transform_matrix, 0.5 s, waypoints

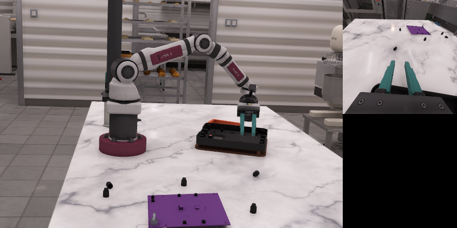R 436 -77 98, -21 -85 -48, -97 24 -1, 27. Camera -8 -1574 498, 11 97 -22, 99 -10 5
matrix: -0.124 -0.971 -0.206 0.436 -0.465 0.240 -0.852 -0.077 0.877 -0.010 -0.481 0.098; gripper: 0.027

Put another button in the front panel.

matrix: -0.312 -0.841 -0.443 0.433 -0.471 0.542 -0.696 -0.208 0.825 -0.009 -0.565 0.083
